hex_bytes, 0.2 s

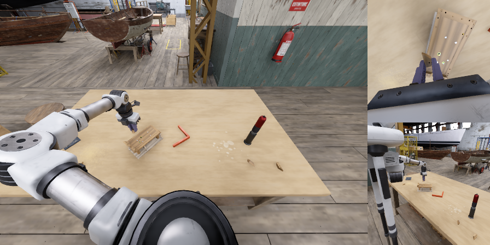R -297 551 477, 0 100 0, 97 0 -22, 16. Base. Head 0 46. Camera 685, 0 72 69, 100 0 0

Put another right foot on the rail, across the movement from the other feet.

9558847F87FD7F59C5EDD800800800800800
